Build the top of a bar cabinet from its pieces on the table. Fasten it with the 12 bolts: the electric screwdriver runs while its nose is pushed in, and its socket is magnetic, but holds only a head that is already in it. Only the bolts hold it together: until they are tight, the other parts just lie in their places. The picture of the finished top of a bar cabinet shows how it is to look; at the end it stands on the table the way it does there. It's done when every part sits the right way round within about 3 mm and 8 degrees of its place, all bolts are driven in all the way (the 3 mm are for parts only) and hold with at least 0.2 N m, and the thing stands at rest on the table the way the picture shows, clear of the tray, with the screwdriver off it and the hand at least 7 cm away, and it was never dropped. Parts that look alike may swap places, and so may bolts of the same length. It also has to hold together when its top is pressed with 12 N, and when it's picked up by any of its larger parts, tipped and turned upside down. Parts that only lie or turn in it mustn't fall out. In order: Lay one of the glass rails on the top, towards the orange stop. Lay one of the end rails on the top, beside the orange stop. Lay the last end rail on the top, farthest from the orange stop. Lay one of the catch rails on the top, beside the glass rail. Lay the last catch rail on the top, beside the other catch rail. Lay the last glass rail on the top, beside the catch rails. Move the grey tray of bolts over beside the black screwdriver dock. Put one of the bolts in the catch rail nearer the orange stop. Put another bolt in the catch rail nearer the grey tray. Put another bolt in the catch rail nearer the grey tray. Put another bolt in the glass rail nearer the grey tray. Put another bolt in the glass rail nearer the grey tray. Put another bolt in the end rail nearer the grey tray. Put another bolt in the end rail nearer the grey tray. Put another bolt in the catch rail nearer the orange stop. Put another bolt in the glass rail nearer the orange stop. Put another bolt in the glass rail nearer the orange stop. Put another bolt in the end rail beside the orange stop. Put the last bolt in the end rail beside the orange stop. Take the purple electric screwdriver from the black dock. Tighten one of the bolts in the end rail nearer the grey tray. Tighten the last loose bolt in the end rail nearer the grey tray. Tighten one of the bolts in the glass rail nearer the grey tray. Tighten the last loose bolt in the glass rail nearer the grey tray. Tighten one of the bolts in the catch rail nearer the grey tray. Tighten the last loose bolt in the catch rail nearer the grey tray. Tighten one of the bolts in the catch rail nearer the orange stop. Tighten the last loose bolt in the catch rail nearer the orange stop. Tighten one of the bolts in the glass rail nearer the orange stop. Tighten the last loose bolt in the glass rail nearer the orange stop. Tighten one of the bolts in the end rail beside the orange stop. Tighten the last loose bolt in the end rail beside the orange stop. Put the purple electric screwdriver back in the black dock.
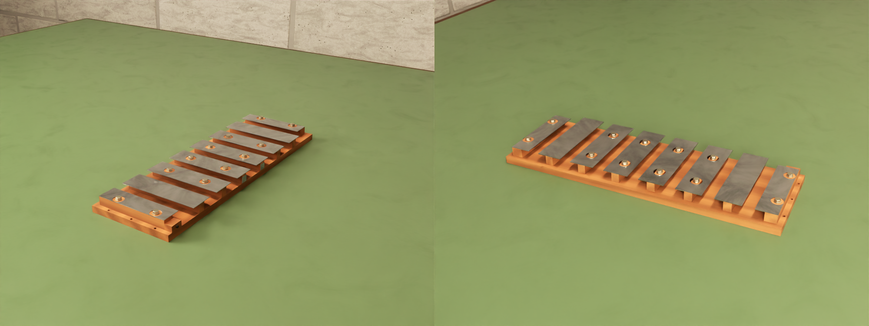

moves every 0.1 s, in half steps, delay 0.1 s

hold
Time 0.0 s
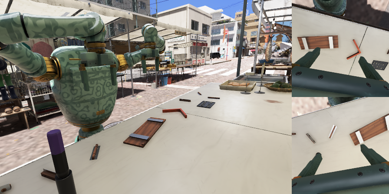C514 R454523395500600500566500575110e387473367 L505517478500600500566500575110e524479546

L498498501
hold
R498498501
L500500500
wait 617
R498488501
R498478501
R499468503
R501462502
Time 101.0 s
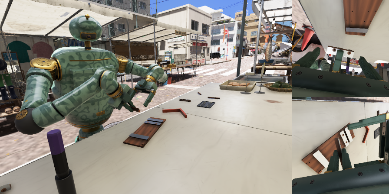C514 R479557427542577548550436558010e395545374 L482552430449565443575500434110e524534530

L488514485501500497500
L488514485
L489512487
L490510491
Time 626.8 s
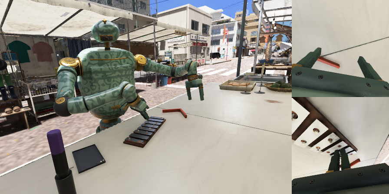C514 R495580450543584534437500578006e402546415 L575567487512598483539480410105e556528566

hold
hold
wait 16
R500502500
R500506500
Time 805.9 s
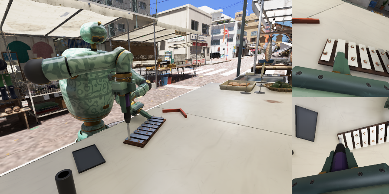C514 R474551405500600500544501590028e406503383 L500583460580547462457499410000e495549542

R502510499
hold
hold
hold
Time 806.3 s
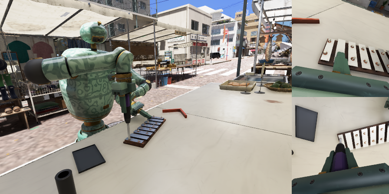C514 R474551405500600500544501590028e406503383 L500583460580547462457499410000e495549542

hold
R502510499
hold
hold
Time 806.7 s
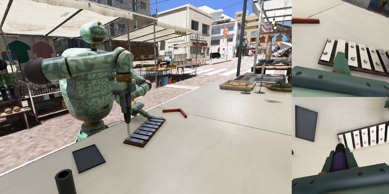C514 R474552405500600500544501590028e406503383 L500583460580547462457499410000e495549542

hold
hold
R501510497
hold
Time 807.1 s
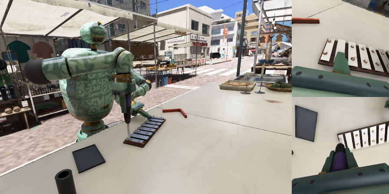C514 R474552405500600500544501590028e406503383 L500583460580547462457499410000e495549542

hold
hold
R502510499
hold
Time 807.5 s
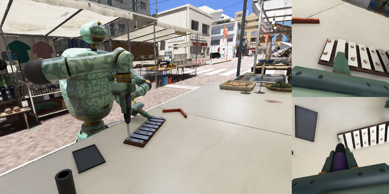C514 R474552405500600500544500590028e406504383 L500583460580547462457499410000e495549542

hold
hold
hold
hold
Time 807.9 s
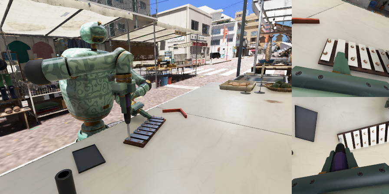C514 R474552405500600500544500590028e406504383 L500583460580547462457499410000e495549542

R502510499
hold
hold
hold
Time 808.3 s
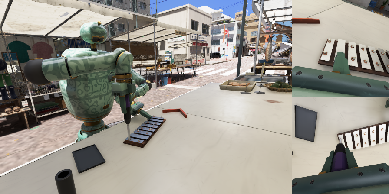C514 R474552405500600500544501590028e406504383 L500583460580547462457499410000e495549542

hold
R502510499
hold
hold
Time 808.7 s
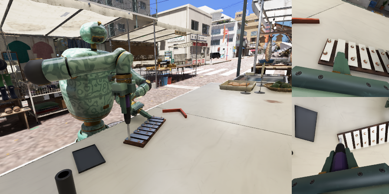C514 R474552405500600499544501590028e406504383 L500583460580547462457499410000e495549542

hold
hold
R501510497
hold
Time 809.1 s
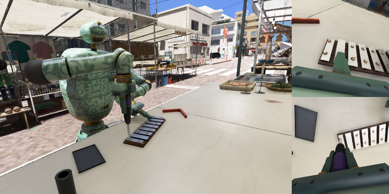C514 R474552405500600499544501590028e406504383 L500583460580547462457499410000e495549542

hold
hold
hold
hold
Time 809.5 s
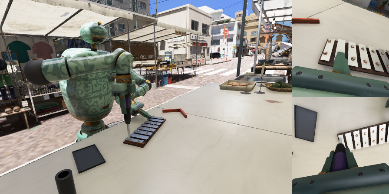C514 R474552405500600500544500590028e406504383 L500583460580547462457499410000e495549542

hold
R502510499
hold
hold
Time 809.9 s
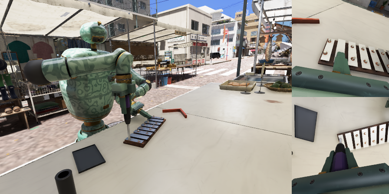C514 R474552405500600500544500590028e406504383 L500583460580547462457499410000e495549542

hold
hold
Re498470501
hold
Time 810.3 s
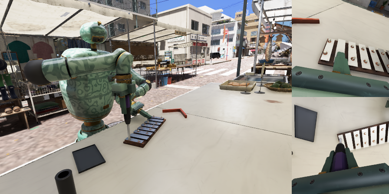C514 R474553405500600500544501590028e406501383 L500583460580547462457499410000e495549542

R502506499
R502506499500498500500
R502502499500496500500
R501498497502494499500
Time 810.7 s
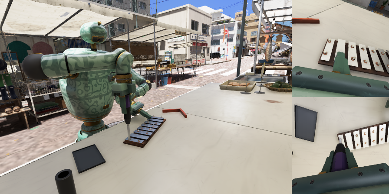C514 R474552405500600499544501590028e406500383 L500583460580547462457499410000e495549542

R501492497
R504484499500498500500
R507476497 L501524504
R514476492
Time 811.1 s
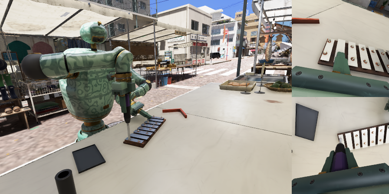C514 R474549405500600500541500591028e406498384 L500583460580547462457499410000e495549542

R529486486500502500500
R542494481
R547502477500504500500
R545506478500504500500
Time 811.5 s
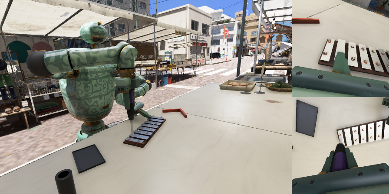C514 R480547402500600500542500591028e410497385 L500583460580547462457499410000e495549542

R534506482500504500500
R523502489
hold
R504500499
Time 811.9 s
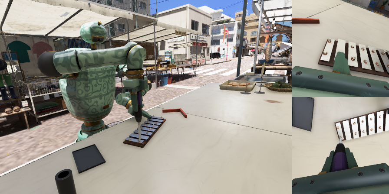C514 R488548398500600500544500590028e417498388 L500583460580547462457499410000e495549542

hold
hold
hold
hold
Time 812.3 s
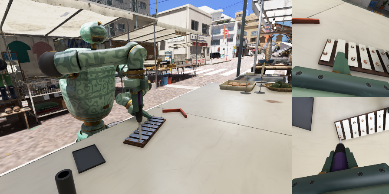C514 R488548398500600500544500590028e417498388 L500583460580547462457499410000e495549542

hold
hold
hold
hold
hold
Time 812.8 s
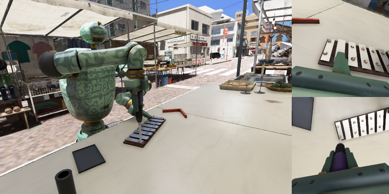C514 R488548398500600500544500590028e417498388 L500583460580547462457499410000e495549542

hold
hold
hold
hold
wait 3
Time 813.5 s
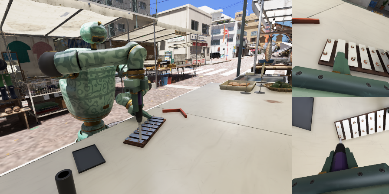C514 R488548398500600500544500590028e417498388 L500583460580547462457499410000e495549542

hold
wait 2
R498500501
R497500503
R493500505
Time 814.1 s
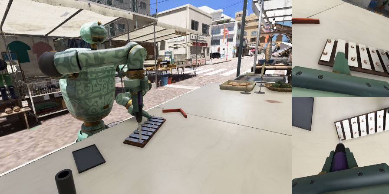C514 R487548398500600500544500590028e416498387 L500583460580547462457499410000e495549542

R491500506498500501500
R493500505
R496500501
hold
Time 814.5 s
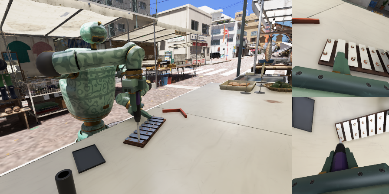C514 R485548400500600499544501590028e415498387 L500583460580547462457499410000e495549542

hold
hold
hold
hold
hold
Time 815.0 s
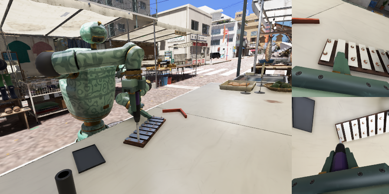C514 R485548399500600499544501590028e415498387 L500583460580547462457499410000e495549542

R501502502
R501508502
R500510500
R502510499
R502510499
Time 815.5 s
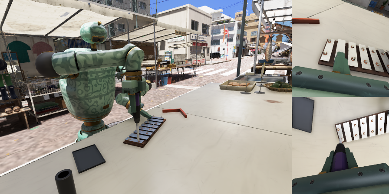C514 R485550400500600499544501590028e414499387 L500583460580547462457499410000e495549542

R500510500
R500512500
R502508499
R504508499
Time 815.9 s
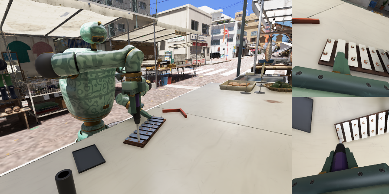C514 R485551400501600499544501590028e414499386 L500583460580547462457499410000e495549542

hold
R502510499
hold
hold
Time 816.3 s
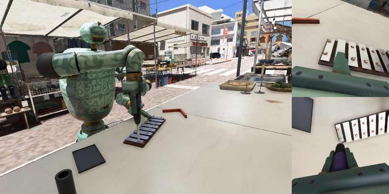C514 R485551400500600499544501590028e415499387 L500583460580547462457499410000e495549542

hold
hold
R502510499
hold
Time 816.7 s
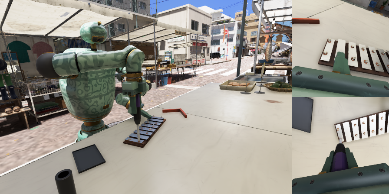C514 R485551400500600499544501590028e415499387 L500583460580547462457499410000e495549542

hold
hold
hold
hold
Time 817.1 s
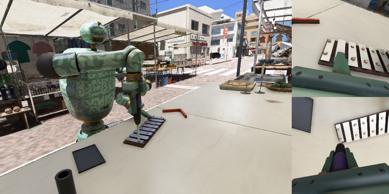C514 R485551400500600499544501590028e415499387 L500583460580547462457499410000e495549542

R502510499
hold
hold
hold
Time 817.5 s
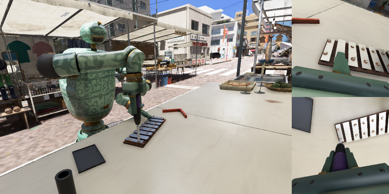C514 R485551400500600499544501590028e415499387 L500583460580547462457499410000e495549542

hold
R501510497
hold
hold
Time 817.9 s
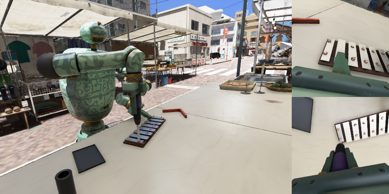C514 R485551400500600499544501590028e415500387 L500583460580547462457499410000e495549542

hold
hold
R502510499
hold
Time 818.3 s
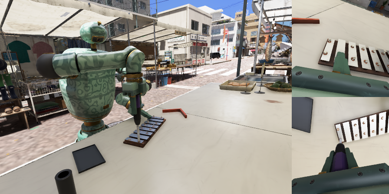C514 R485551400500600499544501590028e415500387 L500583460580547462457499410000e495549542

hold
hold
hold
R500510500
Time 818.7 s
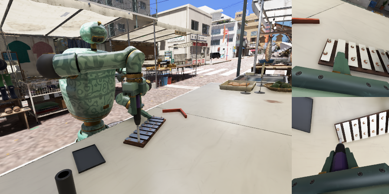C514 R485552400500600499544501590028e415500387 L500583460580547462457499410000e495549542

hold
hold
R502510499
hold
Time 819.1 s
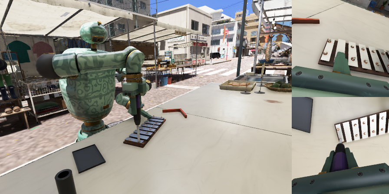C514 R485552400500600499544501590028e415500387 L500583460580547462457499410000e495549542

hold
hold
R501510497
hold
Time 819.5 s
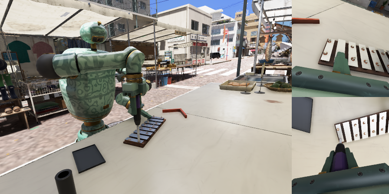C514 R485552400500600499544501590028e415500387 L500583460580547462457499410000e495549542

R502510499
hold
R502510499
hold
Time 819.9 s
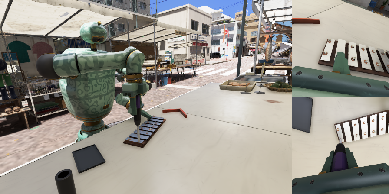C514 R485552400500600499544501590028e415500387 L500583460580547462457499410000e495549542

hold
hold
hold
R502510499
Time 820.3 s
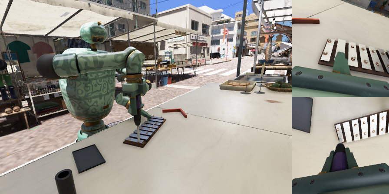C514 R485552400500600499544501590028e415500387 L500583460580547462457499410000e495549542

hold
hold
R500510500
hold
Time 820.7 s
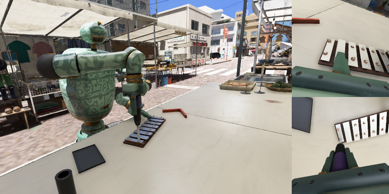C514 R485552400500600499544501590028e415500387 L500583460580547462457499410000e495549542

R501510497
hold
R502510499
hold
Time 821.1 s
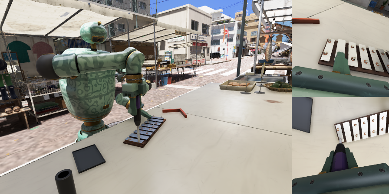C514 R485552400500600499543501590029e415500387 L500583460580547462457499410000e495549542

hold
hold
R502512499
hold
R502510499
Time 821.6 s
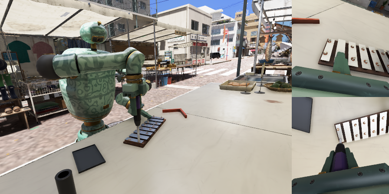C514 R485553400500600499544501590029e415500387 L500583460580547462457499410000e495549542

hold
hold
hold
hold
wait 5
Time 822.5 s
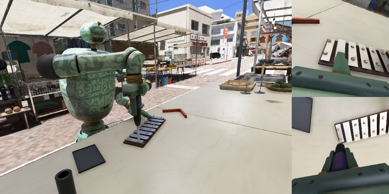C514 R485553400500600499544501590029e415500387 L500583460580547462457499410000e495549542

hold
hold
hold
hold
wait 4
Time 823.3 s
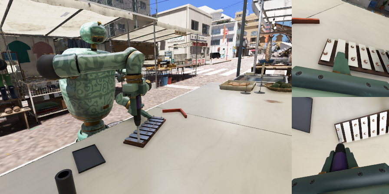C514 R485553400500600499544501590029e415500387 L500583460580547462457499410000e495549542

hold
hold
hold
hold
hold
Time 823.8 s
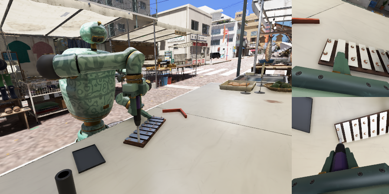C514 R485553400500600499544501590029e415500387 L500583460580547462457499410000e495549542

hold
hold
hold
hold
